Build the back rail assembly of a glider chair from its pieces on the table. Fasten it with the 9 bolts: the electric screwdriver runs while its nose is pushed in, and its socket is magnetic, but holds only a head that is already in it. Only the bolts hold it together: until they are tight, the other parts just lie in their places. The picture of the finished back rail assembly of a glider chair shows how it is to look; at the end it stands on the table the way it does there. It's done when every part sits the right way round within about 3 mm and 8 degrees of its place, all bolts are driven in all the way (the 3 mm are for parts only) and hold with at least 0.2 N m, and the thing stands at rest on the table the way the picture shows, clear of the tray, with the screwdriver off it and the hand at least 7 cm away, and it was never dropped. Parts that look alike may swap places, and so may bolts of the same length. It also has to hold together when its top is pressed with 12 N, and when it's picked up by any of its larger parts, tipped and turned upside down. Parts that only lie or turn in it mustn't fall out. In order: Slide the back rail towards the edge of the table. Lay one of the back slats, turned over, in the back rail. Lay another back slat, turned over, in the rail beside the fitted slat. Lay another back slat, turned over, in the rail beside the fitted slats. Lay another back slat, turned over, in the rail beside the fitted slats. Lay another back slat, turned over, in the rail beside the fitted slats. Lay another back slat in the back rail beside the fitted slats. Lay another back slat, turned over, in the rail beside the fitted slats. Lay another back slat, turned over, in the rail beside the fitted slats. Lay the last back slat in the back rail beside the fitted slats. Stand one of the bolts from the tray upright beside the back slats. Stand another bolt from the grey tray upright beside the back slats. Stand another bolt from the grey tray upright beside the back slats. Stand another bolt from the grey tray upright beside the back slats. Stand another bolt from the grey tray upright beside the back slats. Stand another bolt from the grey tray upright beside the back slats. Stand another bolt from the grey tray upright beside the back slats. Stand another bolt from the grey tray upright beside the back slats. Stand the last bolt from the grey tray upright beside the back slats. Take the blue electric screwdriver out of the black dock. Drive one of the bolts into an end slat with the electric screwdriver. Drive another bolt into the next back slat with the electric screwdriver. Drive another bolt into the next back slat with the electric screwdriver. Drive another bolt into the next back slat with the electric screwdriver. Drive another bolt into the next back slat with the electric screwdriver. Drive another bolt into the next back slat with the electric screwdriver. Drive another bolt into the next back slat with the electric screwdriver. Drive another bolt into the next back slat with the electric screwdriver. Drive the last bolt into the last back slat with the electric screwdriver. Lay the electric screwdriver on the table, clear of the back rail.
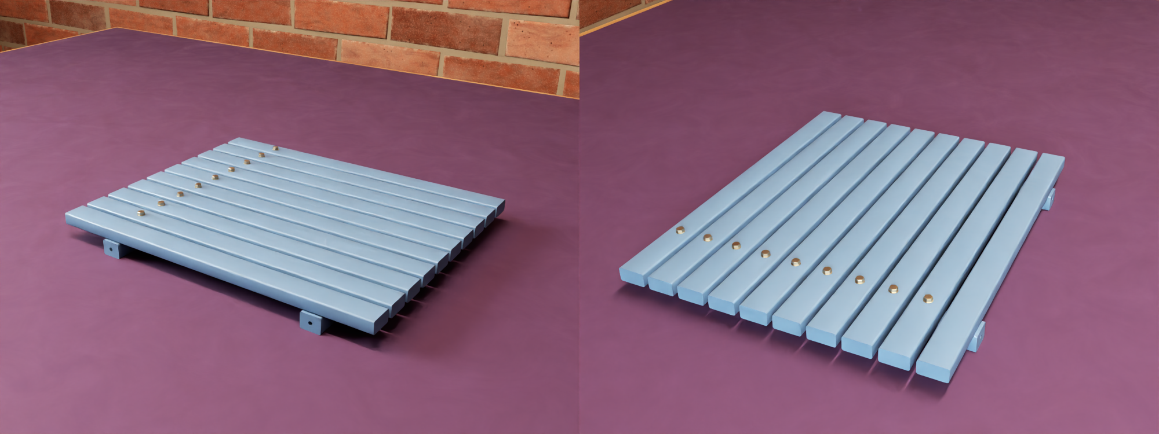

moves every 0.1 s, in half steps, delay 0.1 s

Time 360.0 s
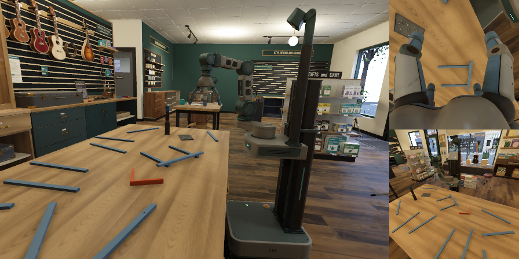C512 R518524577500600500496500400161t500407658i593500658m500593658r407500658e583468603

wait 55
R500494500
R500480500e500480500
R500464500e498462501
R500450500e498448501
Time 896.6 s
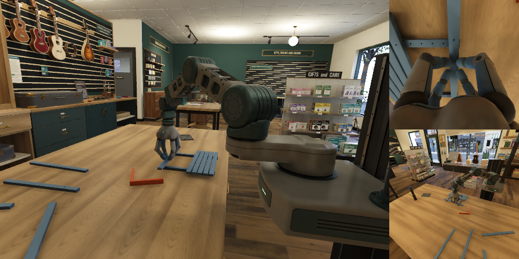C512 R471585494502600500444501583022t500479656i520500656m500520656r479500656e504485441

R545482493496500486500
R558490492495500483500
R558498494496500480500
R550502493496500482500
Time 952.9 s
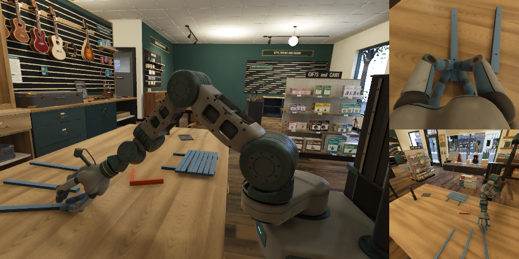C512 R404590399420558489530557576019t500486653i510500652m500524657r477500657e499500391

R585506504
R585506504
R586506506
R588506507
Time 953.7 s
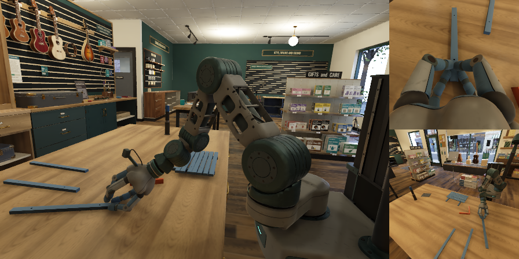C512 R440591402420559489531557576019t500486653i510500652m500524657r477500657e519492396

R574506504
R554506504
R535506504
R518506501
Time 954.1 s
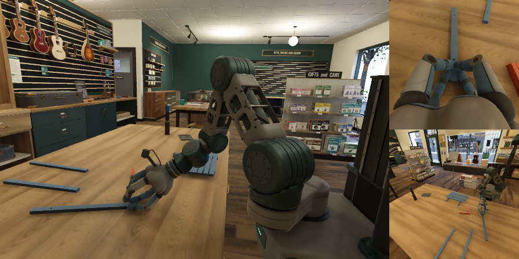C512 R452591402420559488530557576019t500486653i510500652m500524657r477500657e526491398

hold
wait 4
R504504500t500498501i502500501m500487494r513500494
R504498500t500490502i512500503m500498497r502500497
R503494501t500483504i523500506m500509500r490500500
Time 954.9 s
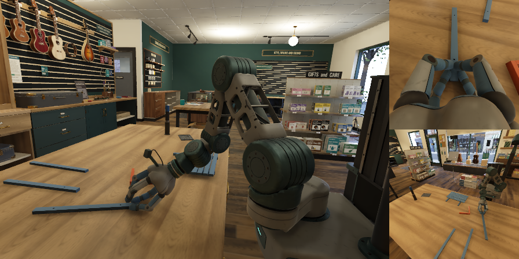C512 R452590402420559488530557576020t500485654i511500652m500524657r477500657e527490398

R501490502t500479503i524500505m500513500r486500500
R501488502t500486502m500513501r486500501
R500490500m500507501r492500501
R500494500m500502500r498500500
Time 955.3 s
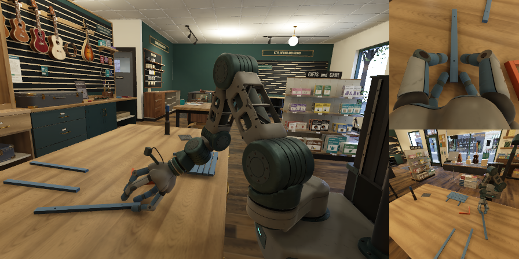C512 R453588402420559488531557576054t500464657i535500658m500537657r463500657e528488397

hold
hold
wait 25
R500498500
R500492500
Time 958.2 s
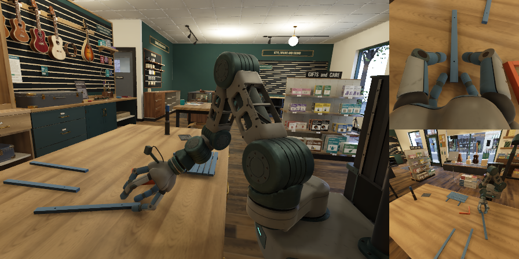C512 R453588402420559488531557576055t500463657i537500658m500537657r462500657e528488396

R500480500e500480500
R500464500e497464503
R500452500e498450505
R501444502e499442503
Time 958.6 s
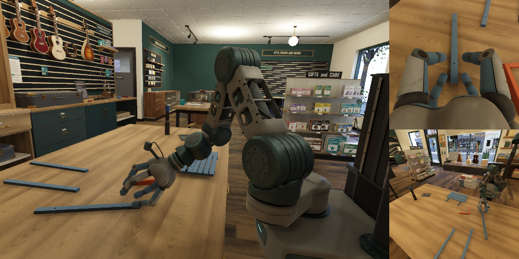C512 R453582402420559488531557576055t500463657i537500658m500537657r462500657e528481396

R500436500e501436502
R498436501e501438502
R500442500e501442502
R500450500e502450504
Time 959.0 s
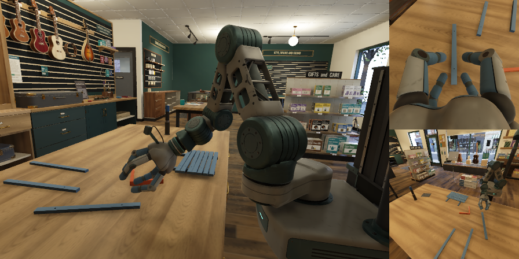C512 R453569402420559488531557576055t500463657i537500658m500537657r462500657e527468396

R500460500e502460504
R499476498
hold
hold
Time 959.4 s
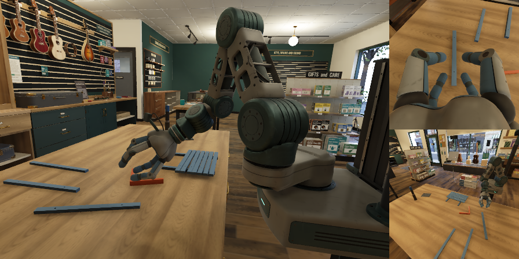C512 R453562402420559488531557576055t500463657i537500658m500537657r462500657e527462396

hold
hold
hold
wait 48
R498500501504498498500
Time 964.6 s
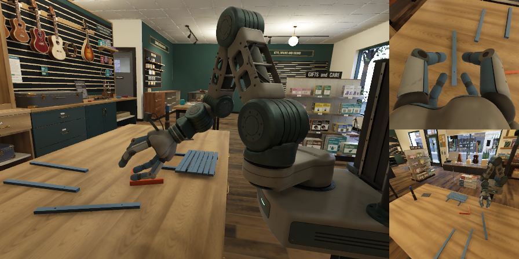C512 R453562402420559488531557576055t500463657i537500658m500537657r462500657e528462396

R498500501508494499500
R498502501518486496500e506500475
R498502501530478493500e511502460
R497502499538470492500
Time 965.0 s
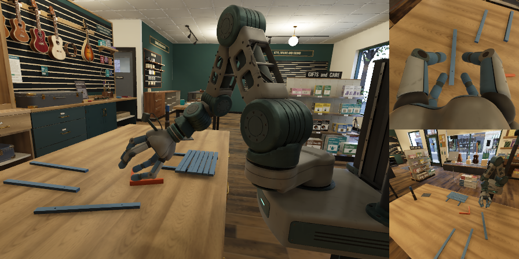C512 R452562402424564488522542588055t500463657i537500658m500537657r462500657e529462391

R496502500543464489500
R494504501545460489500
R495502498545458489500
R496502500545458489500
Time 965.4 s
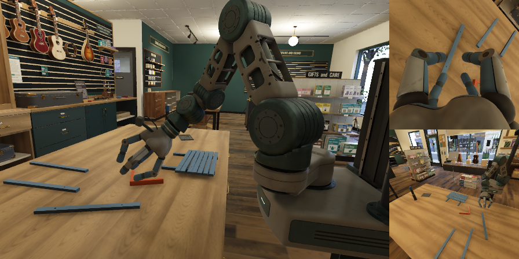C512 R452563402432572489499514599055t500463657i537500658m500537657r462500657e528460385

R494502501543456488500
R496504500541454488500
R496504500538452487500
R495504498537452486500
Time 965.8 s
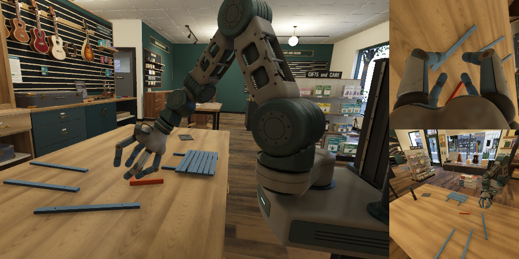C512 R451564402442581491465485592055t500463657i537500658m500537657r462500657e527460380

R495504498536452486500
R495504498534450487500
R496504500532448488500
R494504501531448486500
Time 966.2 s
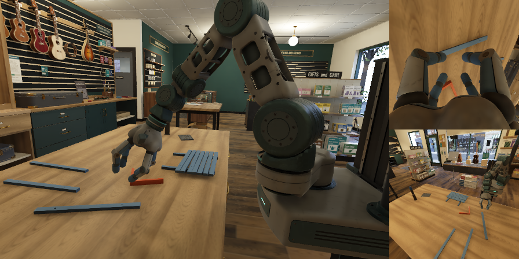C512 R450565402453588493432469567055t500463657i537500658m500537657r462500657e524460378

R493504499528446485500
R495504498527446486500
R496504500527446486500
R496504500524444485500
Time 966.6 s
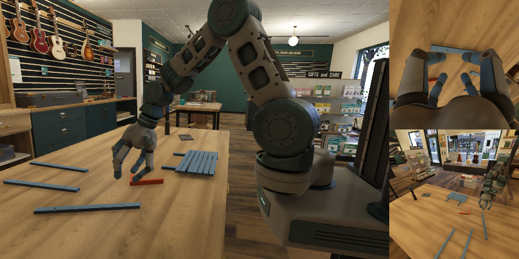C512 R449566402465594495409468527056t500463657i537500658m500537657r462500657e520461377

R493504499521442484500
R493504499519442485500e479516496
R495504498518442486500
R495504498515442485500
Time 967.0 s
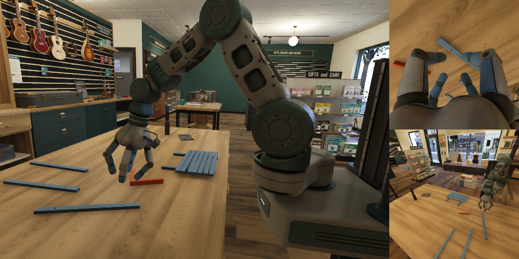C512 R448567402479598497405479476056t500463657i537500658m500537657r462500657e515464377

R494504501515442485500
R496506500512442484500
R495504498510442483500
R494504501506446484500
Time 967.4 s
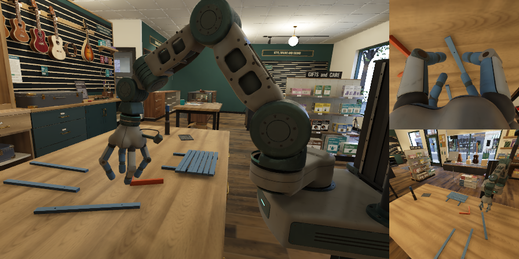C512 R447568402491600499420492441056t500463657i537500658m500537657r462500657e509466377

R494504501505452487500
R497504499504464489500
R499502498503478492500
R499500498501488497500
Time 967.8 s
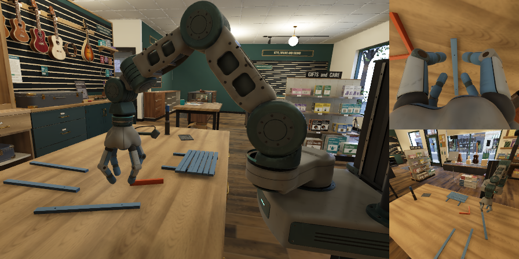C512 R447569402500600500439500421056t500463657i537500658m500537657r462500657e505468378

R500500500
hold
hold
hold
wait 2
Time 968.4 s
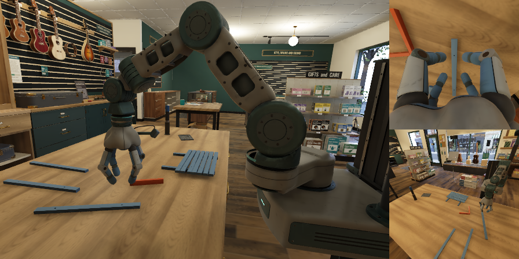C512 R447569402500600500440500420056t500463657i537500658m500537657r462500657e505468378

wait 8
R496502502
R491508500
R484516498
R474526496
R465532496
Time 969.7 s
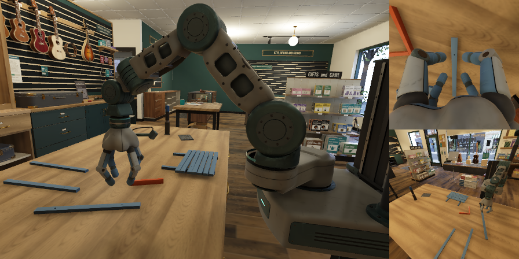C512 R444571401500600500440500420056t500463657i537500658m500537657r462500657e501470378

R461538496
R460540494
R460542494
R461540491
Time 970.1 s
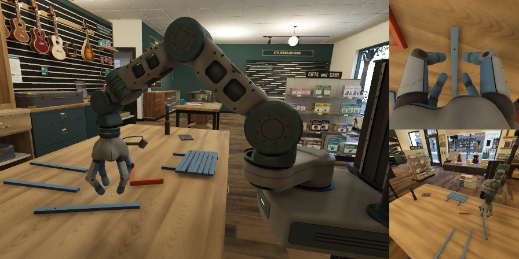C512 R436580400500600500440500420056t500463657i537500658m500537657r462500657e493478380

R466538493e471540500
R473534494
R485530496
R492526501
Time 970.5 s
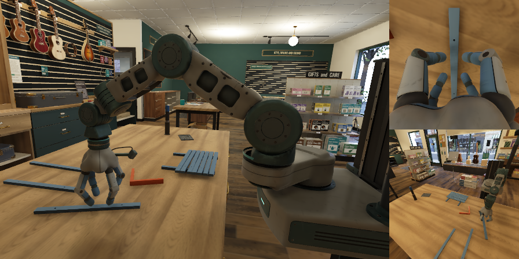C512 R429587399500600500440500420056t500463657i537500658m500537657r462500657e487485381

R498522501
R499518498
R500512500
R501506502
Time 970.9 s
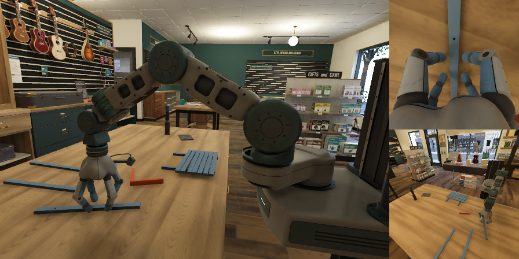C512 R429592399500600500440500420056t500463657i537500658m500537657r462500657e486487381

hold
hold
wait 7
Rt500505500i494500500m500495500r505500500
hold
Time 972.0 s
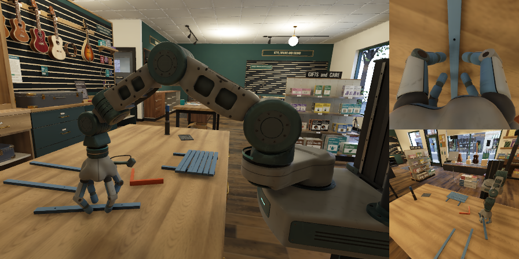C512 R429592399499600500440500420055t500463658i537500658m500537657r463500657e486487381

Rt500505500i494500500m500495500r505500500
Rt500505500i494500500m500495500r505500500
Rt500505500i494500500m500495500r505500500
Rt500505500i494500500m500495500r505500500
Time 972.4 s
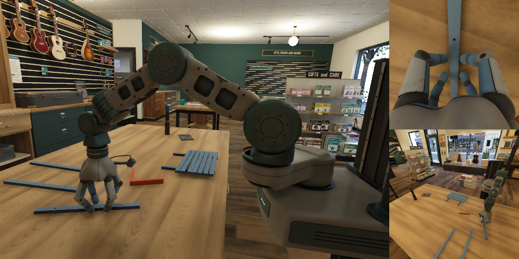C512 R429592399499600500440500420042t500470658i529500658m500531657r469500657e486487381

Rt500505500i494500500m500495500r505500500
Rt500505500i494500500m500495500r505500500
Rt500505500i500500499m500495500r505500500
Rt500500499m500495500r505500500
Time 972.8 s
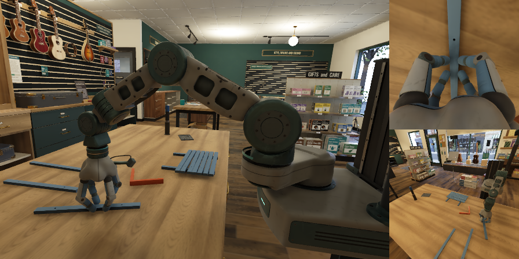C512 R429592399500600500440500420030t500476658i525500658m500525658r475500657e486487381

Rt500502500i496500499m500499500r501500500
Rt500506497i488500496m500492496r507500497
R500502500i489500497
Ri492500498
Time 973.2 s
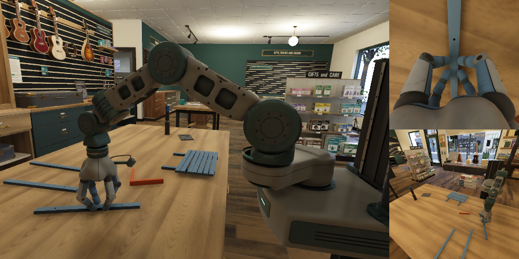C512 R429592399499600500440500420025t500479657i521500657m500522657r478500657e486487381

Rt500504499i493500497m500495498r505500498
Rt500505498i491500496m500494497r506500497
Ri490500496m500492497r508500497
Rt500506497i489500495m500491496r509500496
Rt500507497i488500494m500490495r510500495
Rt500508497i487500494m500489495r511500495
Rt500509496i485500493m500488494r512500494
Ri484500492m500486494r513500493
Rt500510496i483500492m500485493r515500493
Rt500511495i482500491m500484492r516500492
Rt500512494i481500490m500483491r517500491
Ri480500490
hold
Ri480500489
R500502500
R500498500
R500492500
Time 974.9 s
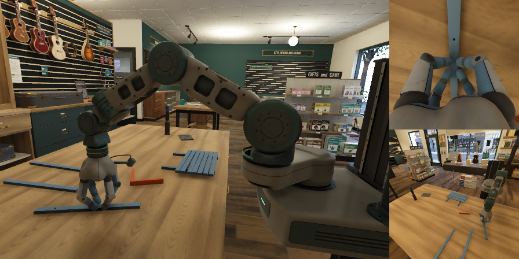C512 R429592399500600500440500420022t500480656i520500657m500520656r480500656e486487381

R501480502
R502470505500504500500
R507460515500510500500
R512454527500516500500
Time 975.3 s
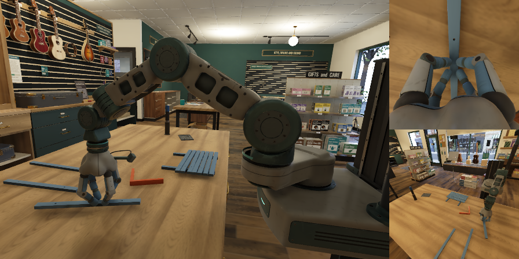C512 R430585401499600500437500423022t500480656i520500657m500520656r480500656e488484381

R520454544500524500500
R525460557500530500500
R527470565500534500500
R528478568499536498500
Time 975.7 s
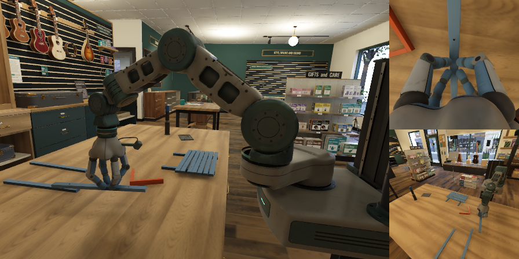C512 R434578411499600501423500437022t500480656i520500657m500520656r480500656e493478386

R528490568499536498500
R527498567500536500500
R527502565500536500500e511506530
R526500567500536500500
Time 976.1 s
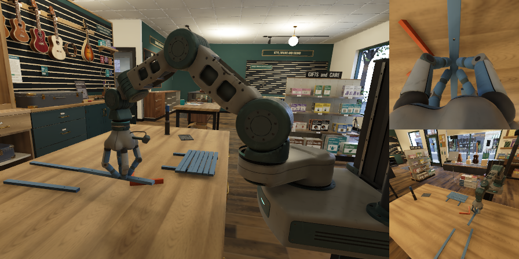C512 R440577426500600500409500460022t500480656i520500657m500520656r480500656e495478393

R526500567500536500500
R526500567502536499500
R527500567502534499500
R527498567501534502500
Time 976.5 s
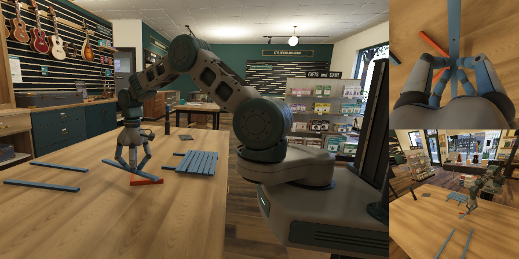C512 R446577440500600501401501485022t500480656i520500657m500520656r480500656e497479401

R529500566501536502500
R529500566500536500500
R528498562500536500500
R526498563500536500500
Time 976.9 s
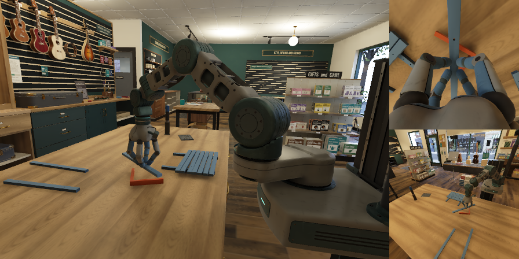C512 R452577454500600501401500512022t500480656i520500657m500520656r480500656e499480409

R527498565500536500500
R527498567500536500500e510516537
R527498567503536501500
R529500566503536501500
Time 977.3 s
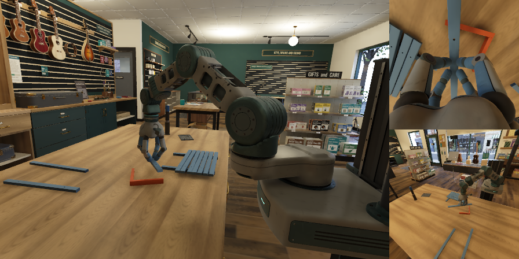C512 R458576468500600501408500539022t500480656i520500657m500520656r480500656e501482418

R529500566500536500500
R527500567500536500500
R526502563501536502500
R526504563501534502500
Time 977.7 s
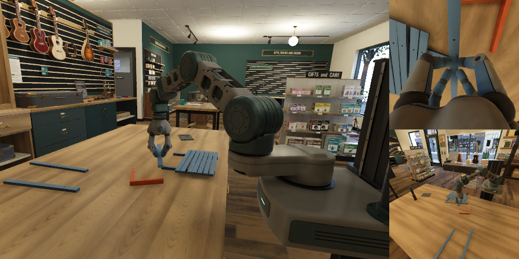C512 R464577482500600501422500562022t500480656i520500657m500520656r480500656e503485427

R525510561500532500500
R523516557500530500500
R521522548503526501500
R517522538503520501500
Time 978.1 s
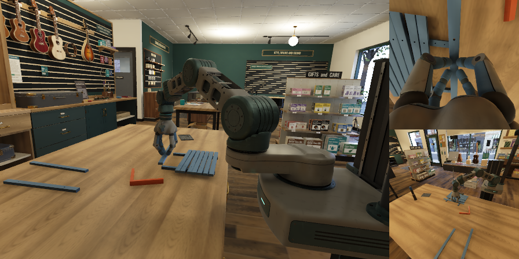C512 R469580494500600501437500578022t500480656i520500657m500520656r480500656e504490436

R509518525500514500500
R504512514500508500500
hold
hold
